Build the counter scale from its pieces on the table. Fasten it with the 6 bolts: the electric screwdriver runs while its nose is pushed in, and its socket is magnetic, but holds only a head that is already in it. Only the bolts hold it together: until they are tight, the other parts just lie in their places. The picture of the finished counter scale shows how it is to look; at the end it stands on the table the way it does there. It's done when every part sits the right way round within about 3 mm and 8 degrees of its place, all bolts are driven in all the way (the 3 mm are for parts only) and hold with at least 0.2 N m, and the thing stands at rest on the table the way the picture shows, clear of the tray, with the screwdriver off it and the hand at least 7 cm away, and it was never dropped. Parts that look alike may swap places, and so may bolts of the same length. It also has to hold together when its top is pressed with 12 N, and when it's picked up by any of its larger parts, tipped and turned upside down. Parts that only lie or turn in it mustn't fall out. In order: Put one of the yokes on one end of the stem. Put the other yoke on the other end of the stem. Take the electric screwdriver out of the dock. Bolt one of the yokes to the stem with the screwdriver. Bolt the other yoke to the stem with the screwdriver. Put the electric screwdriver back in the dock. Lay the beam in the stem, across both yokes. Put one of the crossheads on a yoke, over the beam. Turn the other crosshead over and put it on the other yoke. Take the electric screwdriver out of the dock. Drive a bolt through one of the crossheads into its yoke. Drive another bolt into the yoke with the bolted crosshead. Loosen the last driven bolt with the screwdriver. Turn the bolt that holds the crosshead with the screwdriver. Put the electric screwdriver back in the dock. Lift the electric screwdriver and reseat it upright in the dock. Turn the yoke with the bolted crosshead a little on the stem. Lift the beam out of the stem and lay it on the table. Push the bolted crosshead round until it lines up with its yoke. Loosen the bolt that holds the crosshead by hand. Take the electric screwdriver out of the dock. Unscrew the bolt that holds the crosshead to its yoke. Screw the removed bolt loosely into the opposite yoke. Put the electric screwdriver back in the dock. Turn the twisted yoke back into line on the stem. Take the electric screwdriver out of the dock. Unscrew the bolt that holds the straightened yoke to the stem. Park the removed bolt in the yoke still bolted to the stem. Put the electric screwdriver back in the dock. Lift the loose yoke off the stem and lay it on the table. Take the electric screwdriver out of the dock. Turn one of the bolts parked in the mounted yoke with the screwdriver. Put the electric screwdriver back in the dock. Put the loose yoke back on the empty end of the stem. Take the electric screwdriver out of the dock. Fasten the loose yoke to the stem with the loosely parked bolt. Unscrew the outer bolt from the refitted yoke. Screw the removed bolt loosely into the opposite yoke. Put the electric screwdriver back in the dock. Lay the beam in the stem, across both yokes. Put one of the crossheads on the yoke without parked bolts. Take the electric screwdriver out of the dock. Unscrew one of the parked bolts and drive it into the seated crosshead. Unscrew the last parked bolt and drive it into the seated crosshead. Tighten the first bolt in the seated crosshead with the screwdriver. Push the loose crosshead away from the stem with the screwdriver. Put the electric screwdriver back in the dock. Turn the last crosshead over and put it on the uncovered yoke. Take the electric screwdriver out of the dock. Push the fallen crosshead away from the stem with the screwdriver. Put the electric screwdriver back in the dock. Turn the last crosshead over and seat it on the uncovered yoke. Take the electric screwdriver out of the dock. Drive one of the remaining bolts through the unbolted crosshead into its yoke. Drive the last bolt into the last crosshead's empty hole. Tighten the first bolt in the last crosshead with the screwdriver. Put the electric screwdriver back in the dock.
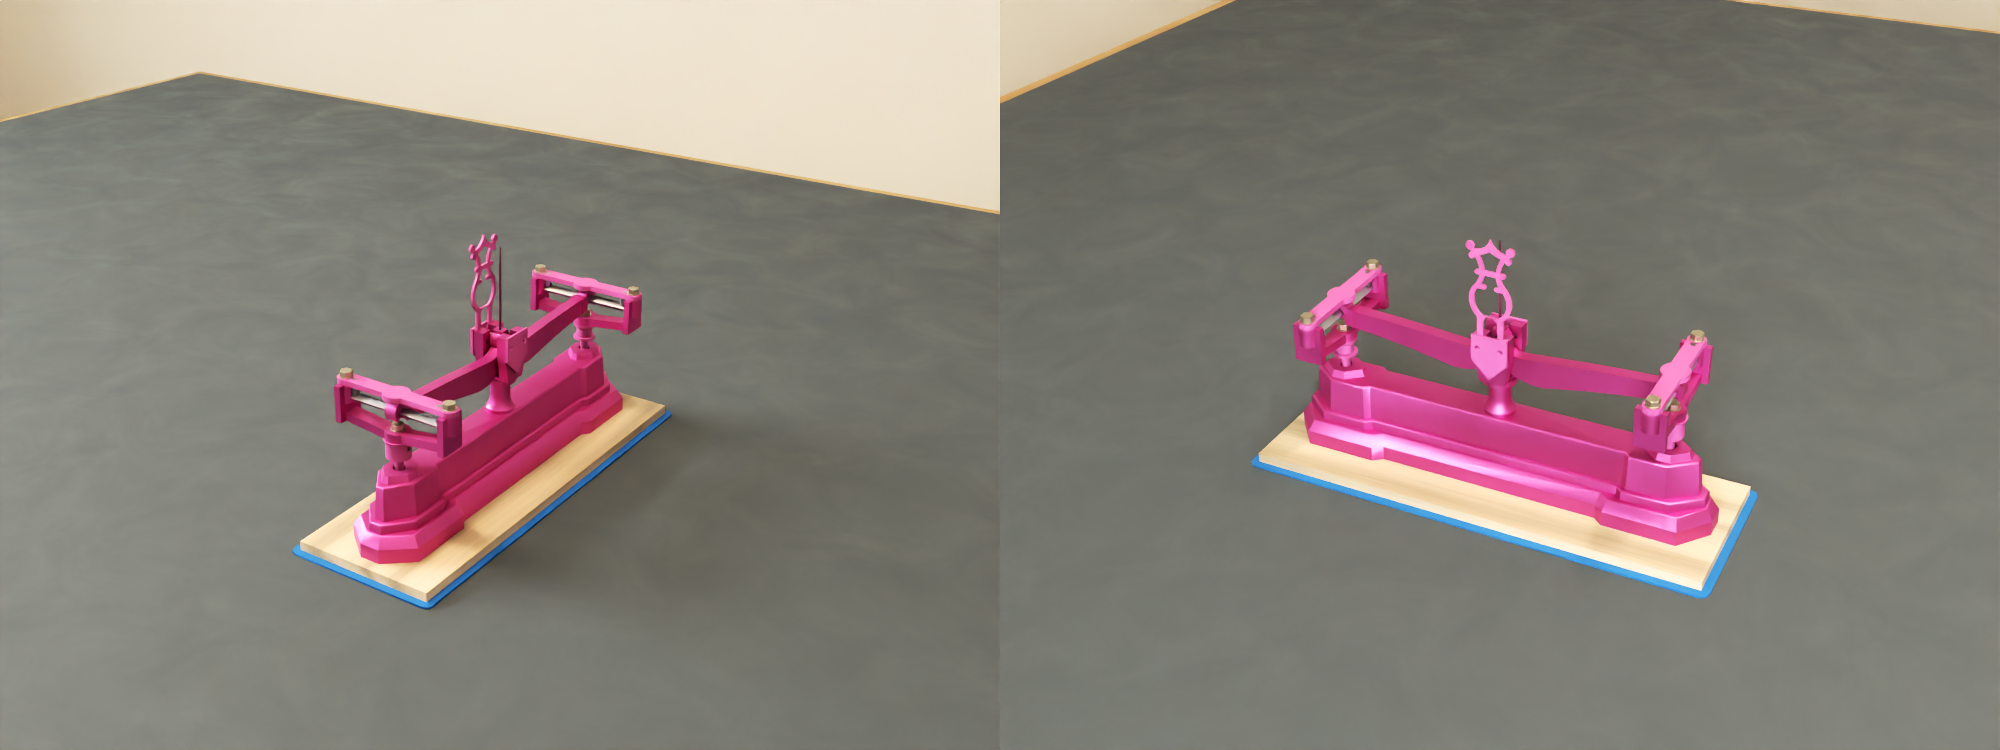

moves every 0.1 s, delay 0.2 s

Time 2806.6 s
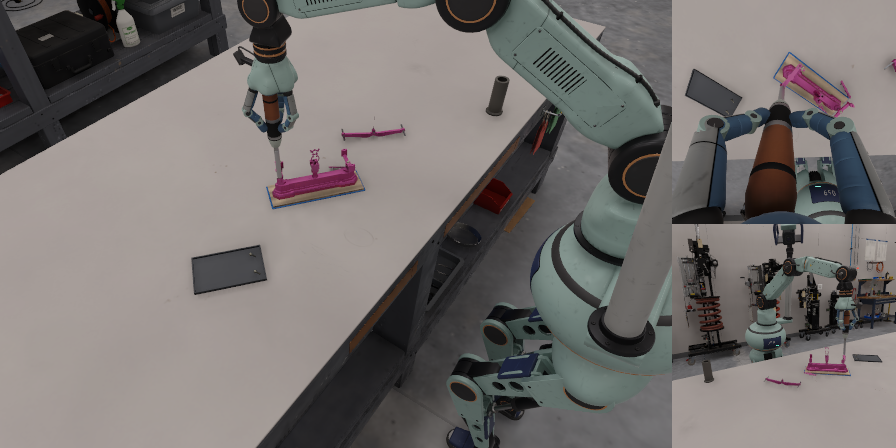C546 R467657465498600500586501550022t500474645i514506643m486506643e548578436

R498501502500456500500
R498501501500456500500
R498501501500456500500
R497501501500456500500
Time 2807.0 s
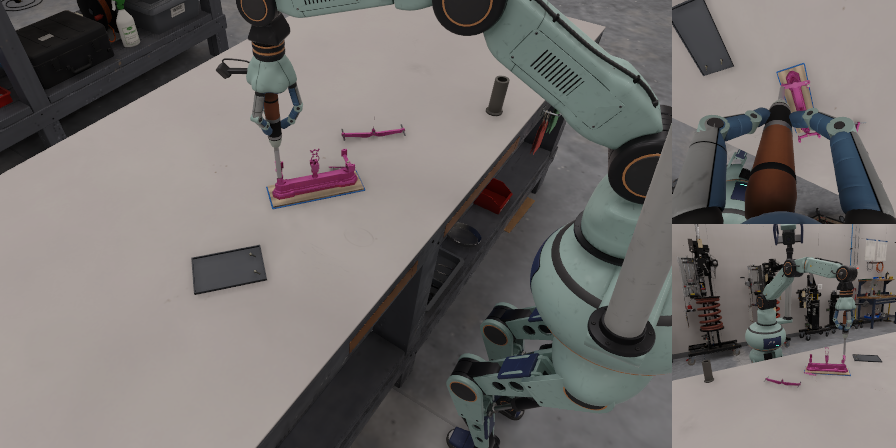C546 R466657466499600499543501590022t500474645i514506643m486506643e547579437

R497499500500456500500
R498499499500456500500m521483483
R498499499500456500500
R498499499500456500500t500531482
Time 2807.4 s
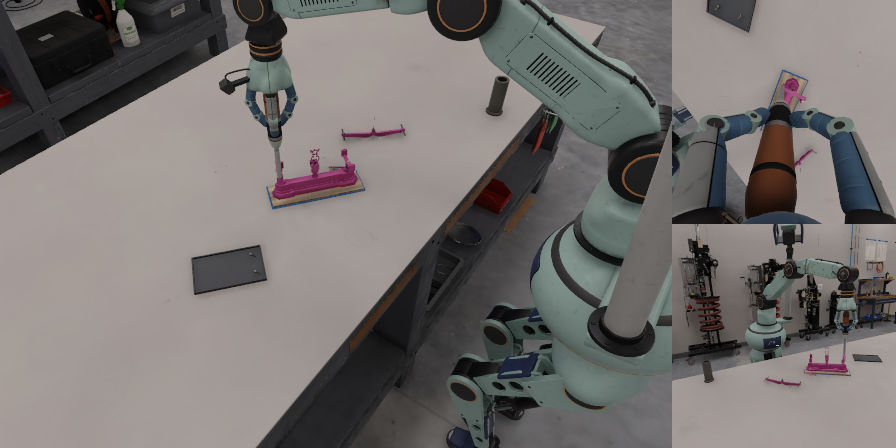C546 R465657466500600498469502595022t500474645i514506643m486506643e546582437

R498499498500456500500
R498499498500455500500
R498499498500455500500
R499499498500456500500t500530483
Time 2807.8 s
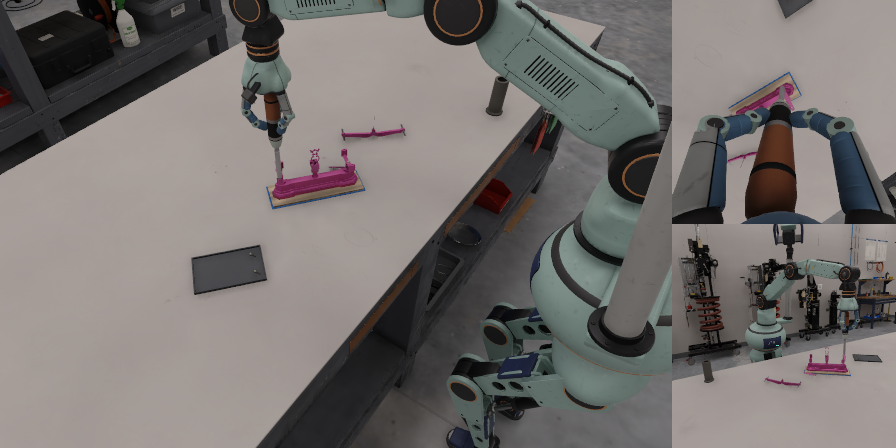C546 R464657466501600499421501562022t500474645i514506643m486507643e545583437

R500499497500456500500
R500499497500456500500
R500499497500456500500t500531482
R501499498500456500500t500530483
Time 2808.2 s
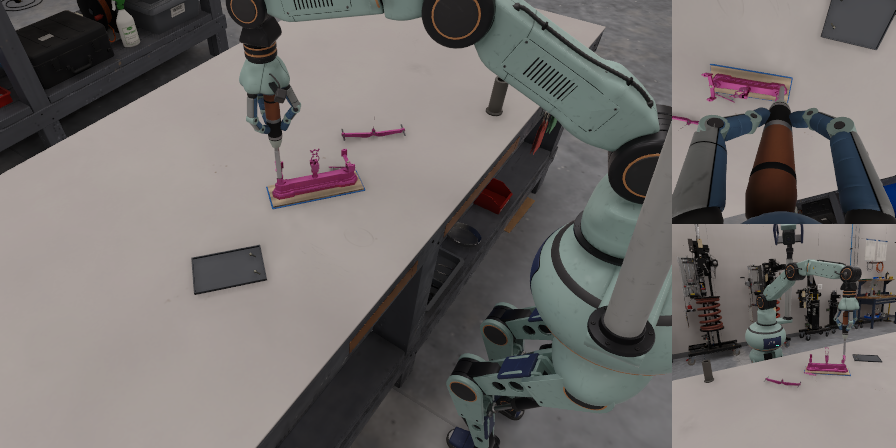C546 R464657465501600499401501490022t500474645i514506643m486507643e544583436

R501499498500455500500
R502499498500455500500
R502499498500456500500m520482483
R502499498500456500500t500531482
